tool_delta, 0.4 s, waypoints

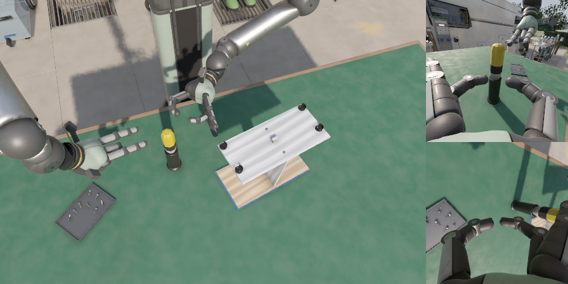R -254 732 354, 29 88 38, 78 -44 43, 9, tips 0 -14 129, 23 102 129, 0 12 131, -23 102 130. L -73 720 480, -44 0 -90, -90 -1 44, 27, tips 0 23 129, 23 -99 132, 0 -22 131, -23 -101 131. Base. Camera 1634, 2 87 49, 100 -2 0

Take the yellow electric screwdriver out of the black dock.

R469371528542491470499t500500500i500500500m500500499r500501499 L500500500t500501500i500496496m500500500r500498498 B500500500
